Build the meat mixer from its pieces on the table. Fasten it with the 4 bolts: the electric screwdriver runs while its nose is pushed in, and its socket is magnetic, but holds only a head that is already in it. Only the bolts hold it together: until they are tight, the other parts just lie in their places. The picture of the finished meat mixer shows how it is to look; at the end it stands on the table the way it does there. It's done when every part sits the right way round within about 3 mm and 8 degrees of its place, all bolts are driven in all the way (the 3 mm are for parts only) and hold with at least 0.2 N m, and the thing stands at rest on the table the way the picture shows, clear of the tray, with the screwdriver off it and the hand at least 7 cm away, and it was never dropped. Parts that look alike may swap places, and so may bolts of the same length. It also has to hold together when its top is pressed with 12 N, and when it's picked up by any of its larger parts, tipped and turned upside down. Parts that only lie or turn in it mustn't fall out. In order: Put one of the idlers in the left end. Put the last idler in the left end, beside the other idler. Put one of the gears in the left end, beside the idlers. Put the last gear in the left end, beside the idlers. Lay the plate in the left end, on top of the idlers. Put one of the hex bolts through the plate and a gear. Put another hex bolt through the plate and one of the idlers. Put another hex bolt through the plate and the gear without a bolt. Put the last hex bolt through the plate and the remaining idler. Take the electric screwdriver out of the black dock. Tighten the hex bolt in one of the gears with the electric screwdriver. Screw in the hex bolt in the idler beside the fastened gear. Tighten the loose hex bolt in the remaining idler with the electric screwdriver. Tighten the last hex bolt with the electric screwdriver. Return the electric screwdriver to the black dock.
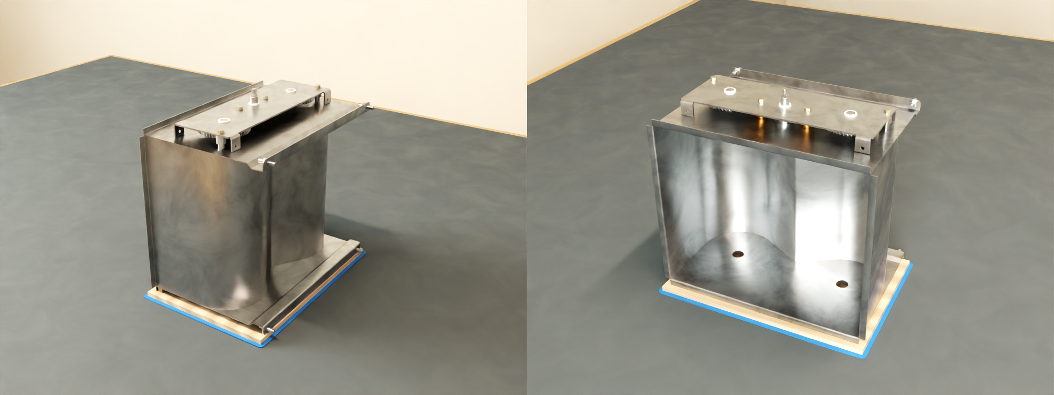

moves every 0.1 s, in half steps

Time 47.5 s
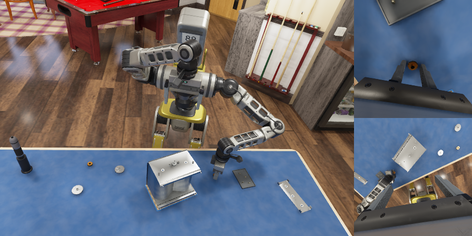C539 R516639433500600500401500516110e464618471 L574753443500600500468500405037e638692475

L497508501
hold
L500502500500500500490
L500500500
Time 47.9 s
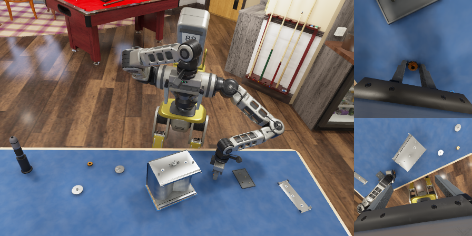C539 R516639433500600500401500516110e464618471 L574754443500600500469500405027e638693475

hold
hold
L500500500500500500473
hold
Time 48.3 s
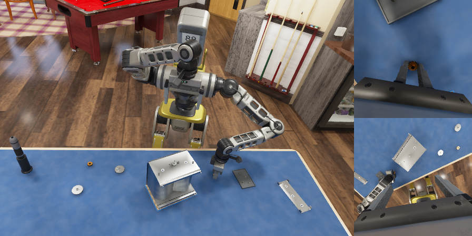C539 R516639433500600500401500516110e464618471 L574754443500600500469500405025e638693475

hold
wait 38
R496504503502500496500
R493512505505500491485e471502502
R491522509508502482500e450506504
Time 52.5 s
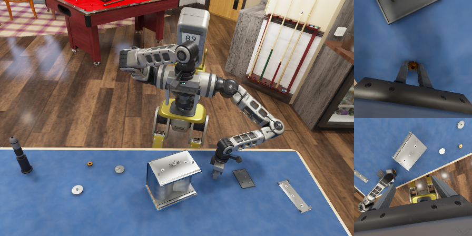C539 R515641434505600502401504516095e462618471 L574754443500600500469500405025e638693475

R489528512514506471483e432516504 L500498500
R490536515519508460500 L498492499
R491540516523512453483 L492482498501502503500
R494540515527514451500 L480464498501508510500
